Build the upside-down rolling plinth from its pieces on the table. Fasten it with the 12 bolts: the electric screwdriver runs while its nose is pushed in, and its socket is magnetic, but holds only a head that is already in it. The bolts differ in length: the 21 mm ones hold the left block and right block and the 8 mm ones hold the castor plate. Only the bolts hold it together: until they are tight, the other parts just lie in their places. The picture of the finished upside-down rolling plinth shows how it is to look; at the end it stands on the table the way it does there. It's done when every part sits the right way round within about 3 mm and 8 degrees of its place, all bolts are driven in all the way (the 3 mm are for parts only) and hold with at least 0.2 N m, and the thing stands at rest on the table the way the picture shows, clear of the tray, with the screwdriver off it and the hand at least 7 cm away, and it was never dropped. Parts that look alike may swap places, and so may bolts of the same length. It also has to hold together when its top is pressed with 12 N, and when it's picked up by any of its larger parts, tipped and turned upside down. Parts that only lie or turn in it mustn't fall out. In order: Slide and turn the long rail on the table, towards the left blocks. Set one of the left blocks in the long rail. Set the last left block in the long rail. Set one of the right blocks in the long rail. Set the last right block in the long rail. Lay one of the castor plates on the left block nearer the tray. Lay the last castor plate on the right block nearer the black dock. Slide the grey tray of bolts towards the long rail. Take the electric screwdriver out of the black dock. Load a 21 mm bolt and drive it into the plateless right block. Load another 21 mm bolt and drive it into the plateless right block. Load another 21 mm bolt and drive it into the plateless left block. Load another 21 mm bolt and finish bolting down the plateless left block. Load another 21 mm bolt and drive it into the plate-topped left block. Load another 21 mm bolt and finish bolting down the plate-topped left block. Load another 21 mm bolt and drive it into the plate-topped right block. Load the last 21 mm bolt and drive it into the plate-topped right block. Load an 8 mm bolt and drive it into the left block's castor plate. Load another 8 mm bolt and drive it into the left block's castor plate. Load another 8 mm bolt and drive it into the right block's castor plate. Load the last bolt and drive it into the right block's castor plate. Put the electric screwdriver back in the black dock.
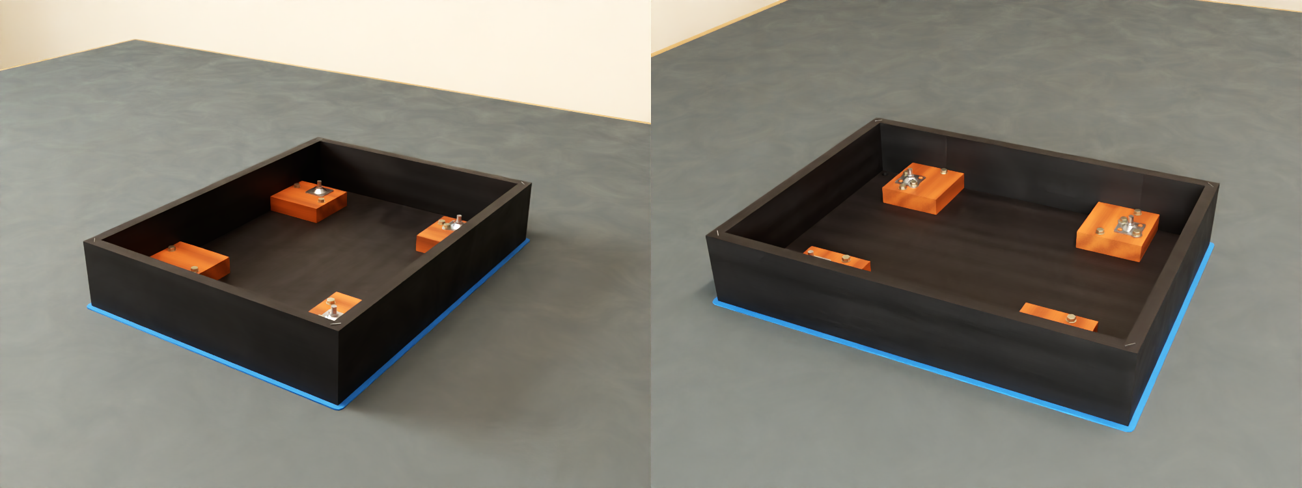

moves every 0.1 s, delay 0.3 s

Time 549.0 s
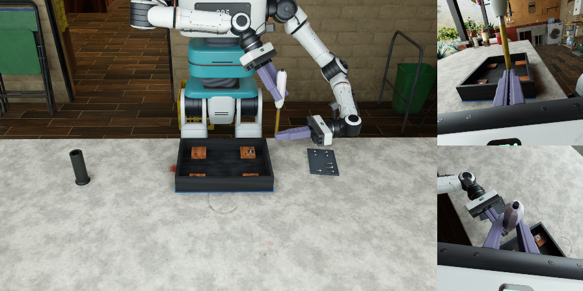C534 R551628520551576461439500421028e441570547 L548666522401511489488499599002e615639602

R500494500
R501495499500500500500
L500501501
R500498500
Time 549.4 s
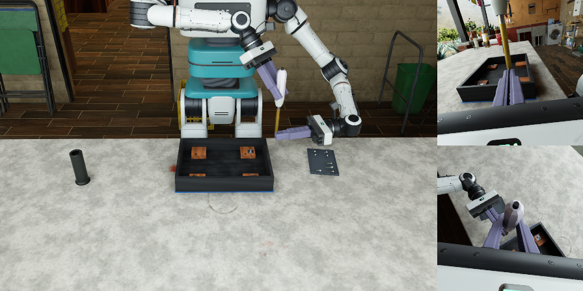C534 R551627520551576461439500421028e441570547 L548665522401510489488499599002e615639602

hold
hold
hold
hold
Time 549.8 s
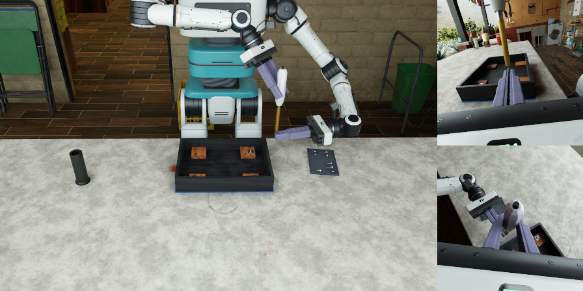C534 R551626520551576461439500421028e441569547 L548665522401510489488499599002e615639602

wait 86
R500500501
R500502501
R500503501
R500502501
R500502501
R500503500
hold
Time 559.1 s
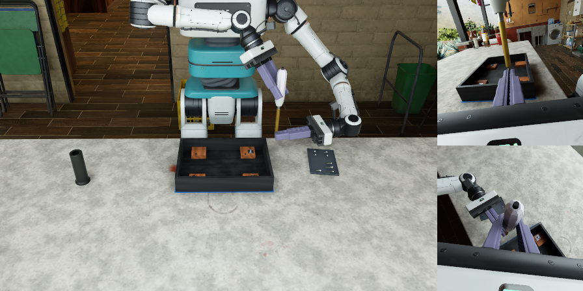C534 R551627520551576461439500421028e441570547 L548665522401510489488499599002e615639602

R499501500
R499501500500503500500 L500499500500497500500
R499500500500506500500 L500499500500494501500
R500499500500510500500 L500498500500490501500e510498523
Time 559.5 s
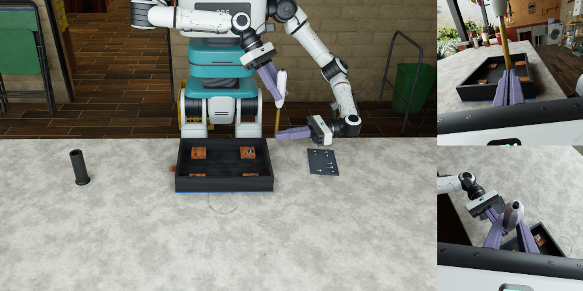C534 R551628520551576461439500421028e441570547 L548666522401510489488499599002e615639602

R500500500500514500500 L500499500500486500500
R499500500500516500500 L500499500500484500500
R499500500500518499500 L501499499499483501500
R499500499500518499500 L501499499499483501500
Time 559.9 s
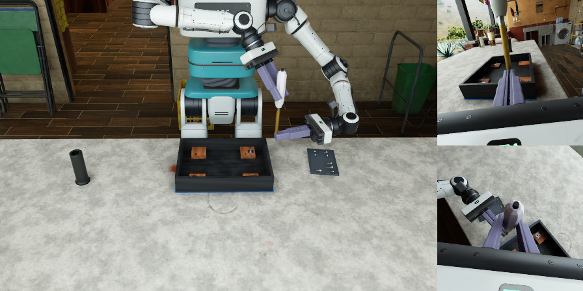C534 R551628520546577455430500429028e446569548 L548666522403511477476498597002e619638612

R499500500500517500500 L500499499500483501500
R499500500500514500500 L500499499500486500500
R499501500500510499500 L500500500500490500500
R499501500500505499500 L500500500500494501500
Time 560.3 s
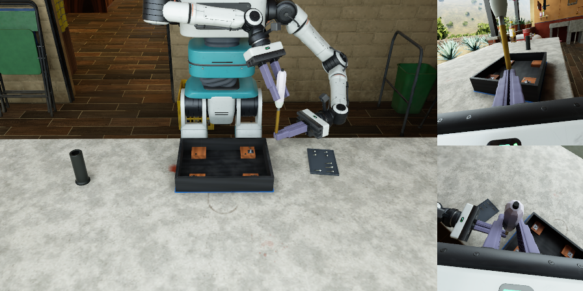C534 R550628519534576445415500447028e453567549 L549666522411510455455499589002e620638623

R500500500500502500500
hold
hold
hold
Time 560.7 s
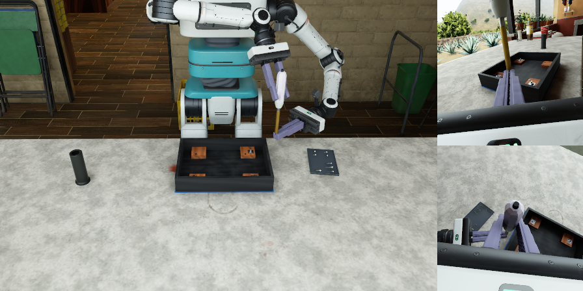C534 R550629519525576440408501462028e459566550 L549666522420510441440498580001e619639632

hold
hold
hold
hold
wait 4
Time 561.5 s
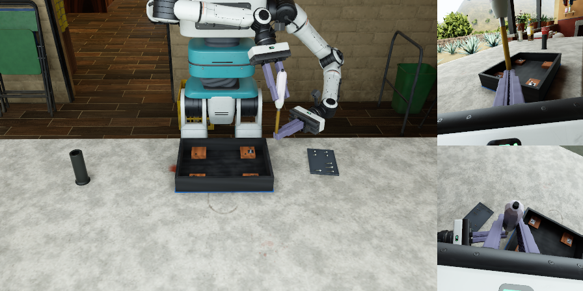C534 R550629519525576440407500462028e459566550 L549665522420510441440498580001e619639632

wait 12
L500500500500500499514
L500500500500500499513
hold
hold
hold
R500499500
L501500501
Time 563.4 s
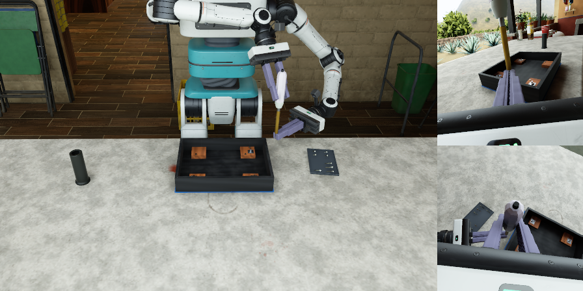C534 R550629519525576440407500462028e459566550 L549666522420511441440499580001e620639632

L508501506e498501508
L514501510499500498495
L513501506495501493500
L509502501492502489500
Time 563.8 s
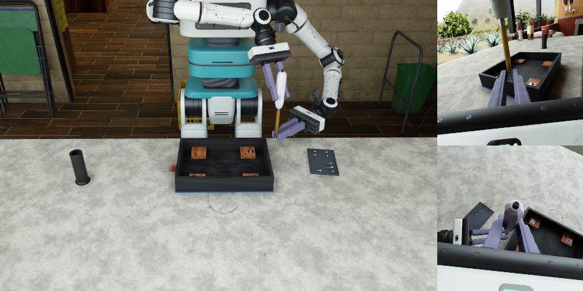C534 R550629519525576440407500462028e459567550 L549665522420511441440499580014e619639633

L507503499491502486500
R498498500 L506503498490503485500
R493496501500499500500 L505503498490503484500
R485495502 L505503498490503484500
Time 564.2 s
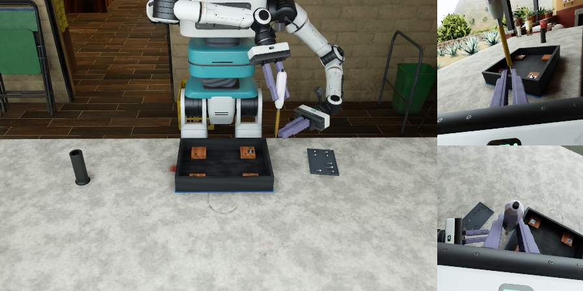C534 R550629519525576440407500462028e459567550 L554666524420515441442510581008e621637635

R472497504500499500500 L506503498491504485500
R461500505500499500500 L506503498491505485500
R454502505501498500500 L506503498491506484500
R451502505 L506503498491506485500
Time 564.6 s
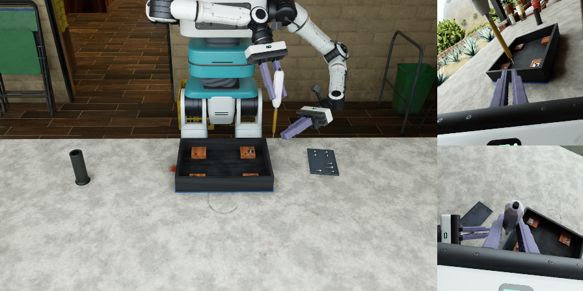C534 R545627520526576441408500461028e451565549 L557668524423526442453538579008e624632634

R450502505500499501500 L506503498491506485500
R450502506500498501500 L506503498491506485500
R450502506 L507503498491507485500
R449502506500498501500 L506503498491507485500
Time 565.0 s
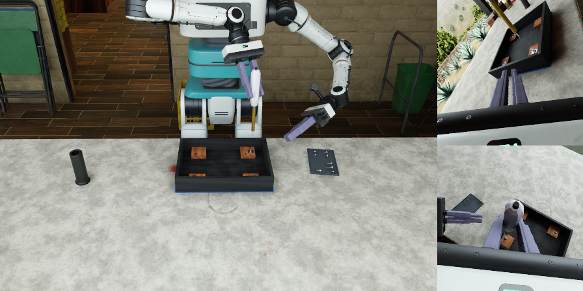C534 R527628521527576442409501459028e435565549 L559669523425535444469556577008e627629632

R449502506500498501500 L506503498491507485500
R450504506500498500500 L506503499492508486500
R458512506 L506503499492509486500
R469521506 L507503498492509486500
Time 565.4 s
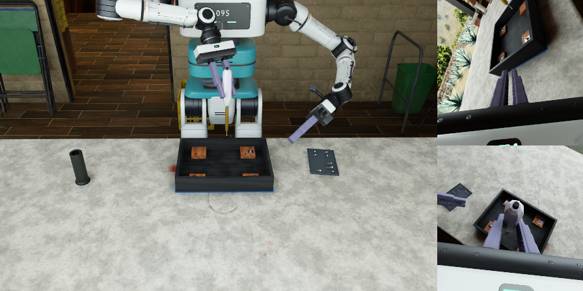C534 R505629524529576442410500456028e411566555 L562670522428544446492571570008e629626629

R484524506501500501500 L507502497492509486500
R496522505 L507503498492509486500
R500517503e502507497 L507503498493510486500
R500511502 L507503498493510486500
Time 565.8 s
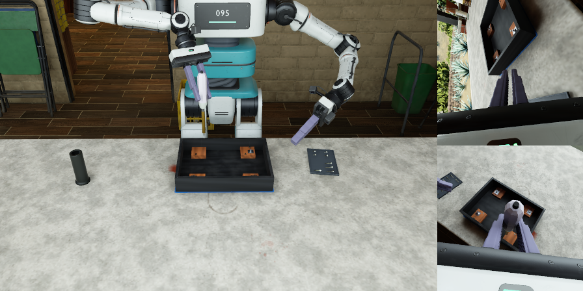C534 R486634527530576443411501454028e391572566 L564671521432553449517579559008e631623626

R500506501 L506503499493510487500
R500504501 L506502499493511487500
L507502498493512487500
L507503498494512487500
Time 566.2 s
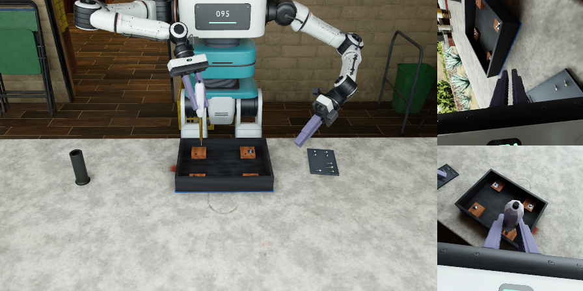C534 R485642528530577443411501454028e391576566 L567673520437561452542579545008e633620623

L507503498494512487500
L506503499494512487500
L506502499495512487500
L506502499495513488500
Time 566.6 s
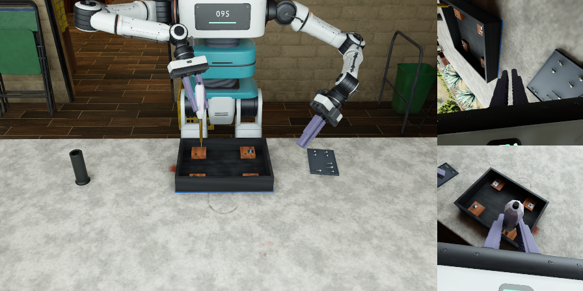C534 R485644528530577443411501454028e391577565 L571674520443570457567570525008e633619618

L507502498495513488500
L507503498495513488500
L507503499496514489500
L507502499496514489500
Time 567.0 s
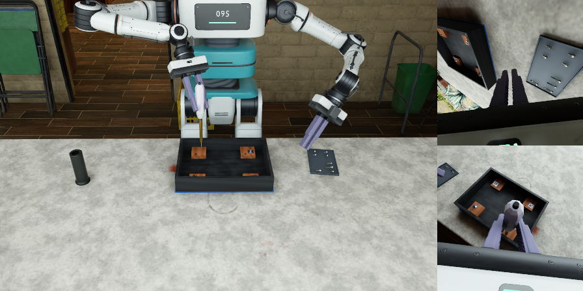C534 R485644528530577443411501454028e391577565 L573675519448576461581559507008e633619615

L506502498496514489500
L506502498496515489500
L507502499497515489500
L507502499497515489500
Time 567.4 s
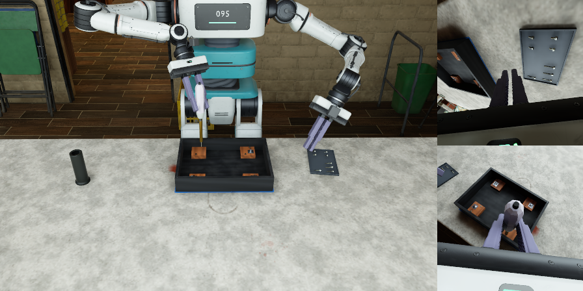C534 R485644528530577443411501454028e391577565 L576677519455582465589543485008e632619611

L507502499497515490500
L507502498498515490500
L507502499499516490500
L507501499498516490500
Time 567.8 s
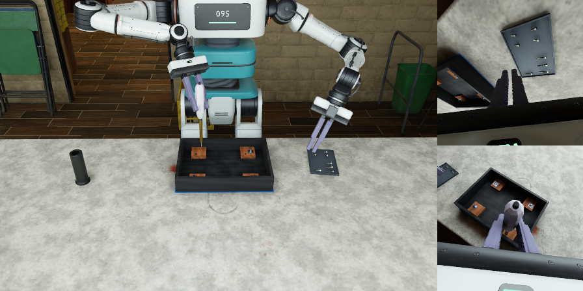C534 R485644528530577443411501454028e391577565 L579678518462588471589526462008e631620607

L507502499498516491500
L508502499499516491500
L507502498500516491500
L507502499500516491500
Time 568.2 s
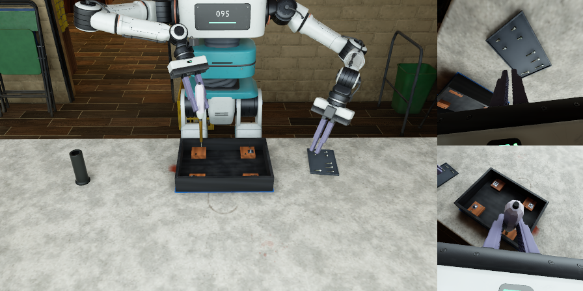C534 R485644528530577443411501454028e391577565 L583678517470593477578510438008e629620601

L507502499500517492500
L507502499500517492500
L507502498501516492500
L507501498501516492500
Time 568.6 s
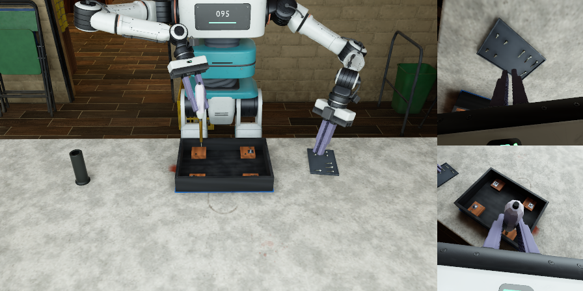C534 R485644528530577443411501454028e391577565 L586679516477596483563502422008e627620597

L507501499501517493500
L507502499502517493500
L507502499502517493500
L507501499502517494500
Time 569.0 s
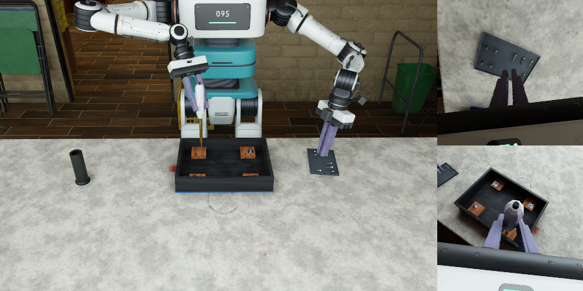C534 R485644528530577443411501454028e391577565 L589680516485598489540496409008e625620592

L507501499503517494500
L507502499503515494500
L504505499502512496500
L503508499502508497500
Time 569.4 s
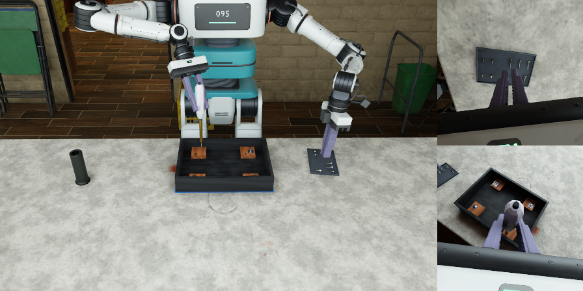C534 R485644528530577443411501454028e391577565 L592681515492600495514496401008e623619588

L502510499501504498500
L501510500
L500508501
L500505500
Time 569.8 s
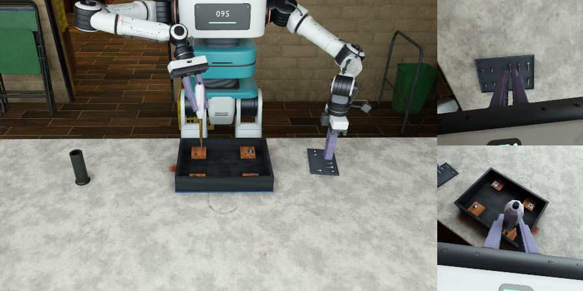C534 R485644528530577443411501454028e391577565 L595683514499600501494500400008e620619584

hold
hold
hold
hold
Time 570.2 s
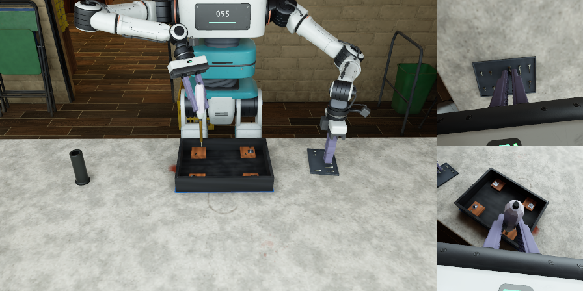C534 R485644528530577443411501454028e391577565 L595686514499600500494500400008e620620585

hold
hold
hold
hold
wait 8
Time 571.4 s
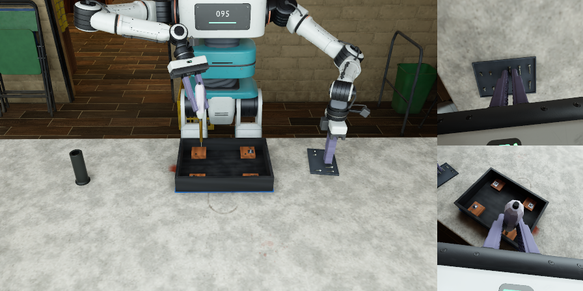C534 R485644528530577443411501454028e391577565 L595687514499600500494500400008e620620585

hold
hold
hold
hold
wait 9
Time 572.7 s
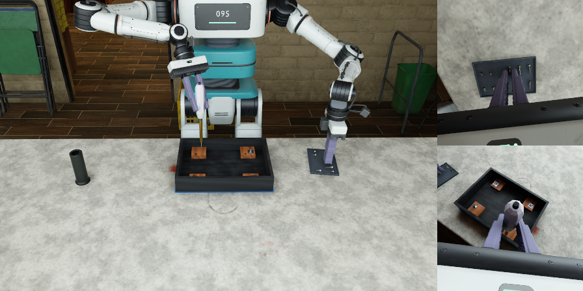C534 R485644528530577443411501454028e391577565 L595687514499600500494500400008e620620585

hold
hold
hold
hold
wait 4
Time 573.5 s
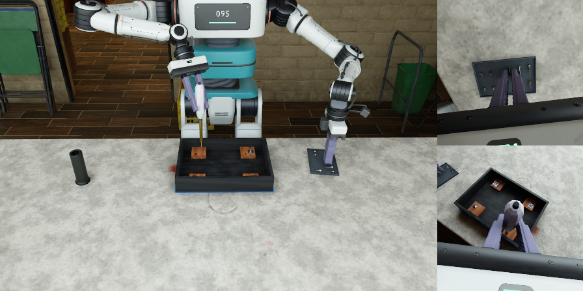C534 R485644528530577443411501454028e391577565 L595687514499600500494500400008e620620585

hold
hold
hold
hold
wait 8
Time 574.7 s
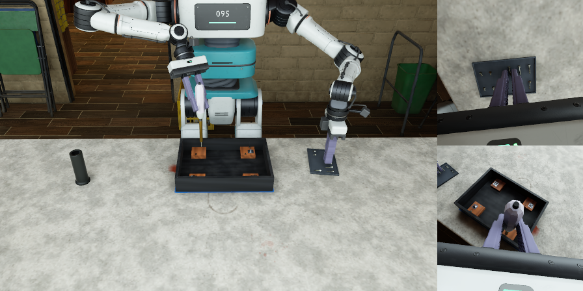C534 R485644528530577443411501454028e391577565 L595687514499600500494500400008e620620585

hold
hold
hold
hold
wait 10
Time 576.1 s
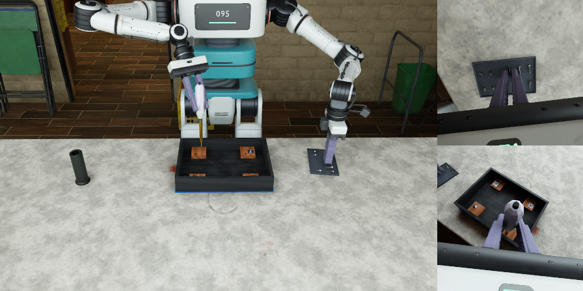C534 R485644528530577443411501454028e391577565 L595687514499600500494500400008e620620585

hold
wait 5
L500502500
R500501502 L500504500
R500502502 L500505501
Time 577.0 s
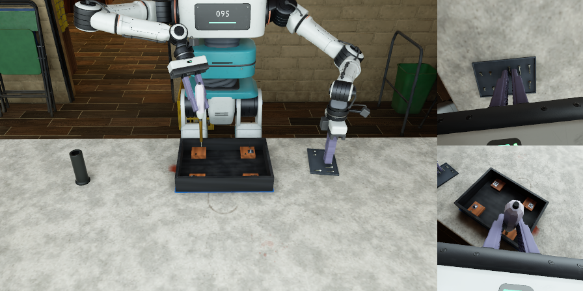C534 R485644528530577443411501454028e391577565 L595687514499600500494500400008e620620585

R500503501 L500505501
R500503501 L500504500
R500502500 L499504500
R500501500
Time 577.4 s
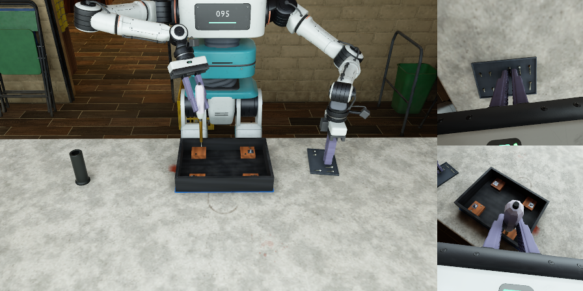C534 R485644529530577443411501454028e391578565 L595688515499600500494500400008e620621585

R500501500 L500501500500499500491
R500502501
R500503501
R500502500
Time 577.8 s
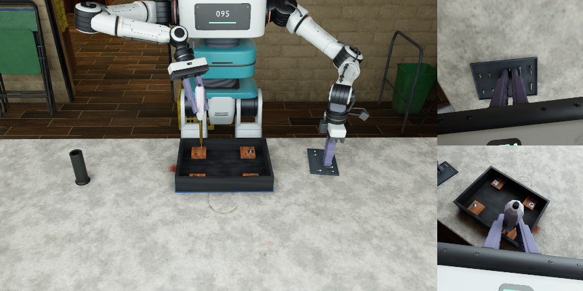C534 R485645529530577443411501454028e391578565 L595689515499600500494500400008e620621585

hold
hold
hold
hold
